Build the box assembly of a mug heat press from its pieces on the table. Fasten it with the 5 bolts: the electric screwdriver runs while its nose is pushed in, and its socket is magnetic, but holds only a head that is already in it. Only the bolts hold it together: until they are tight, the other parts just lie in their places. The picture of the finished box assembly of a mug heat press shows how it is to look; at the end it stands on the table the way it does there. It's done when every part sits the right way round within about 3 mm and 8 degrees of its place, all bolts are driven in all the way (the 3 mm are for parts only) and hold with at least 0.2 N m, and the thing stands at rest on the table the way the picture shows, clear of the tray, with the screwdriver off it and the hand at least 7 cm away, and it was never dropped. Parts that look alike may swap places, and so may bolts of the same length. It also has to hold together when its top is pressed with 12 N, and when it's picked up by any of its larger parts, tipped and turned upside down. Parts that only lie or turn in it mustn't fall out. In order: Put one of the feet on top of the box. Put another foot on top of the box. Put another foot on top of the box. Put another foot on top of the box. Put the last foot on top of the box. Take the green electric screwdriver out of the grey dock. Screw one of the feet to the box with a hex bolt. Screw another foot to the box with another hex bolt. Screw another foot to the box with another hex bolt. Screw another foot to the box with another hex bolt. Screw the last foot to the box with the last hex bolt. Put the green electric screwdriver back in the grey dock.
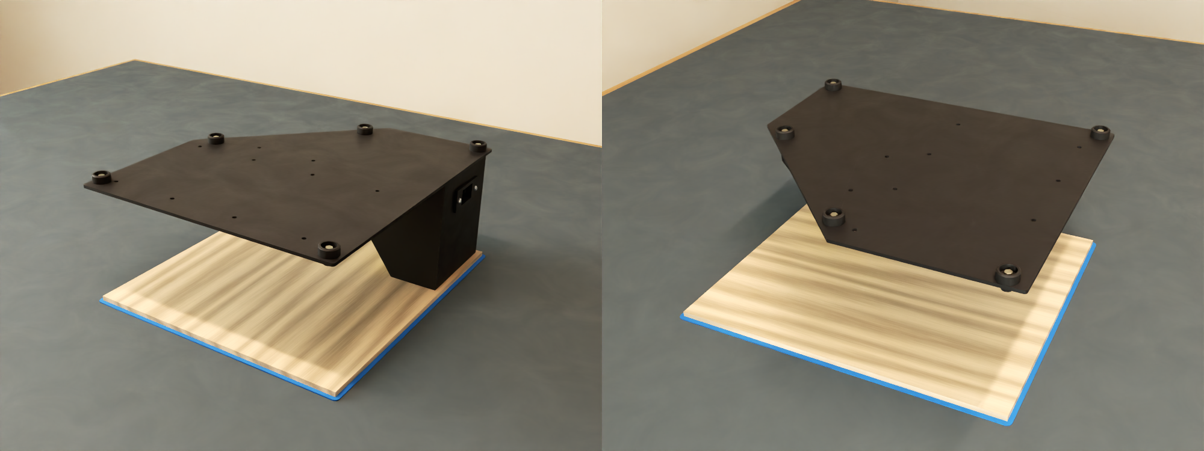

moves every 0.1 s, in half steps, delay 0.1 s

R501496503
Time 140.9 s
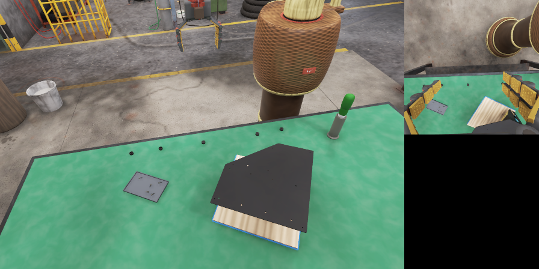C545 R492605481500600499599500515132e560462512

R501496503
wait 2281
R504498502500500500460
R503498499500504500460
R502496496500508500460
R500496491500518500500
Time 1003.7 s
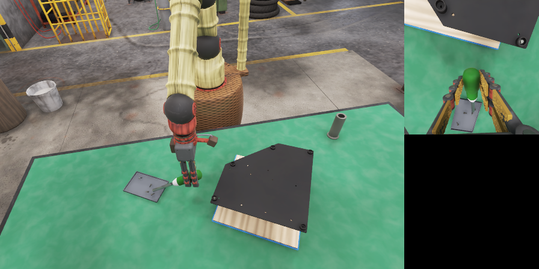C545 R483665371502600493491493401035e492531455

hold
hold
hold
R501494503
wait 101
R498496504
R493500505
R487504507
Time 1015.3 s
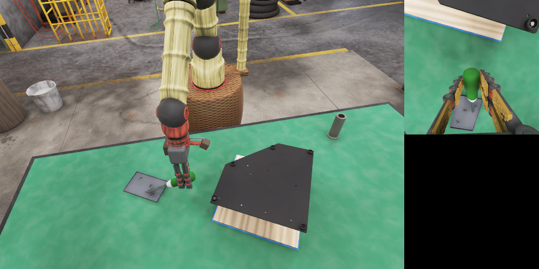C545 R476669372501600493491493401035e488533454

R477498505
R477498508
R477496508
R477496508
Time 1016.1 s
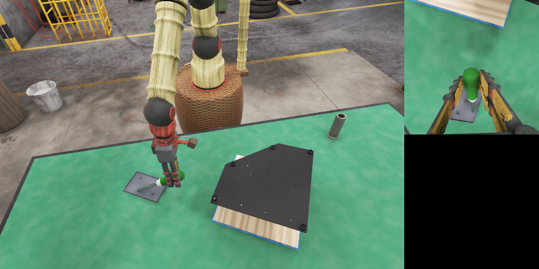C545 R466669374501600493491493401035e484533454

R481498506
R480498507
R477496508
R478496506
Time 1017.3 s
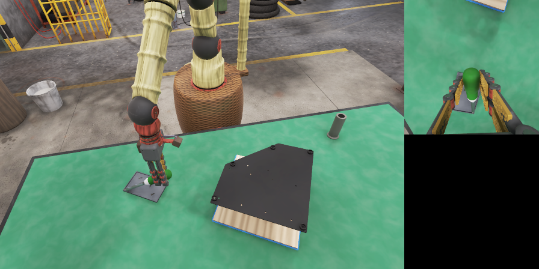C545 R456669375501600491490491401035e480533456

R496494503506498501500
R497494501518490501500
R496496500525486500500
R497494501523486499500
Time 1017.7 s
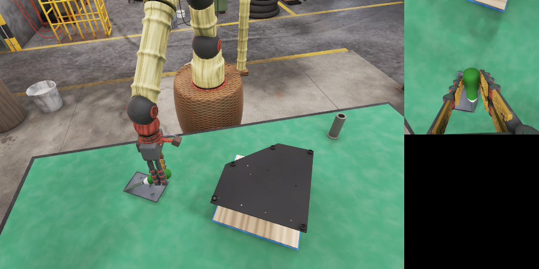C545 R456668375502600497494497400035e479535452

R499492502516490500500
R501492503
R505490503502498501500
R511488504
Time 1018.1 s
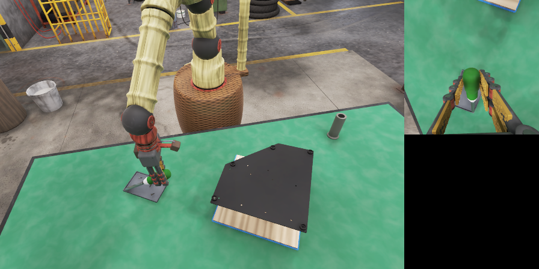C545 R456668375503600507499507400035e479537449

R520484502
R525486500
R523488499
R518492501
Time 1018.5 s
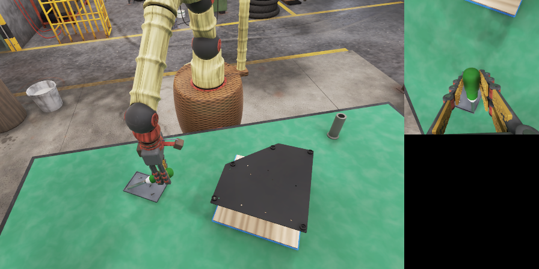C545 R459666375502600507499507400035e481536449

R509492500
hold
hold
hold
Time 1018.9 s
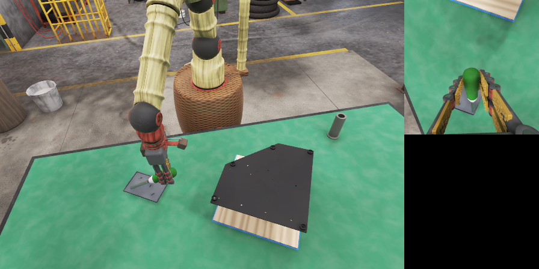C545 R461666375502600507499507400035e481535449

hold
hold
hold
hold
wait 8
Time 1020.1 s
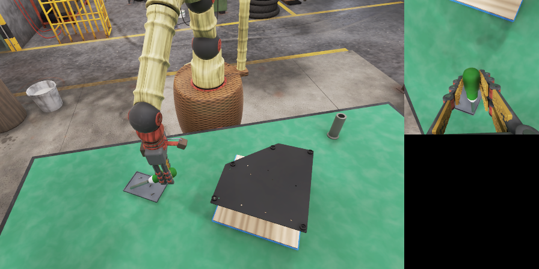C545 R461666375502600507499507400035e481535449

hold
hold
hold
hold
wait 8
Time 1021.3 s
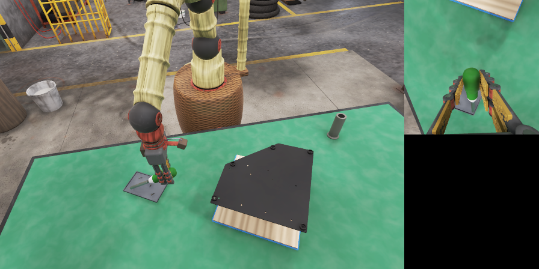C545 R461666375502600507499507400035e481535449

hold
hold
hold
hold
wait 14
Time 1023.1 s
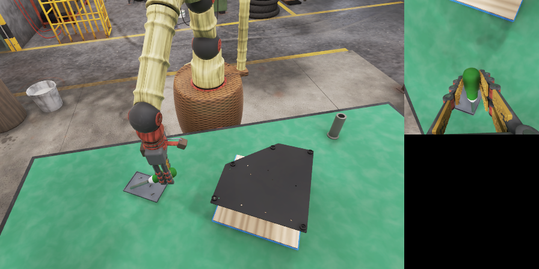C545 R461666375502600507499507400035e481535449

hold
hold
hold
hold
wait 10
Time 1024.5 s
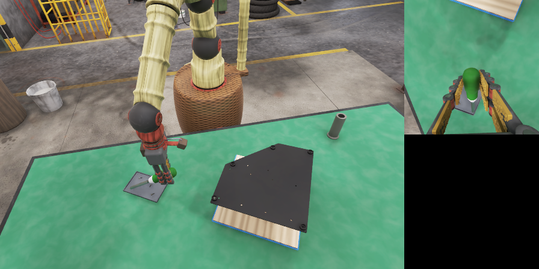C545 R461666375502600507499507400035e481535449

hold
hold
hold
hold
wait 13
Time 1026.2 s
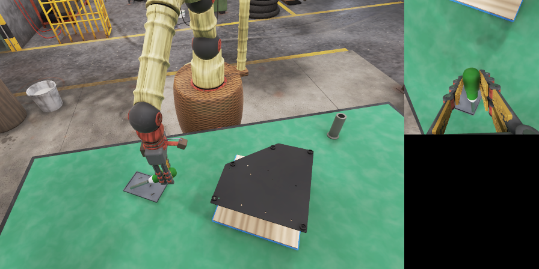C545 R461666375502600507499507400035e481535449

hold
hold
hold
hold
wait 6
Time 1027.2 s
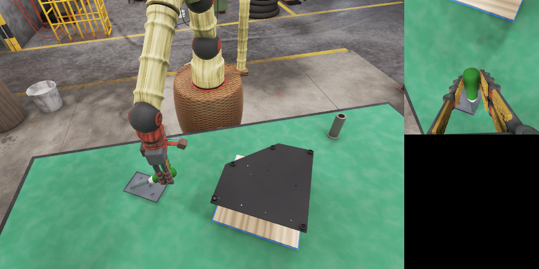C545 R461666375502600507499507400035e481535449

hold
hold
hold
hold
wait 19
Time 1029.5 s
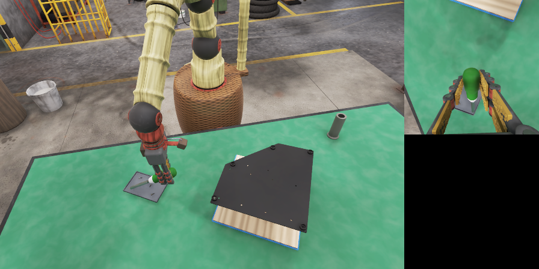C545 R461666375502600507499507400035e481535449

hold
hold
hold
hold
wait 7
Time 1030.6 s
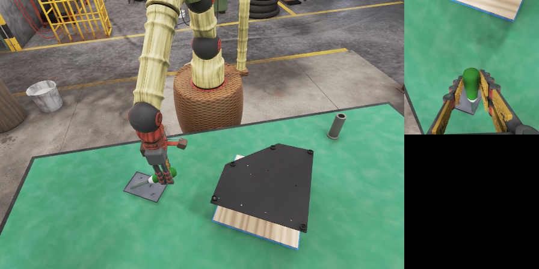C545 R461666375502600507499507400035e481535449

hold
hold
hold
hold
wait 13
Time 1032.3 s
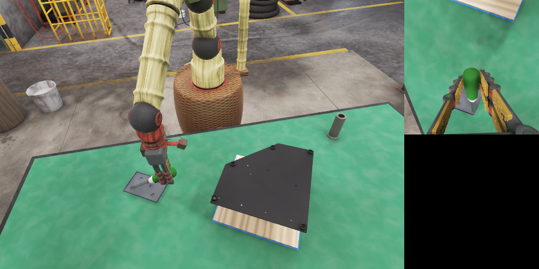C545 R461666375502600507499507400035e481535449

hold
hold
hold
hold
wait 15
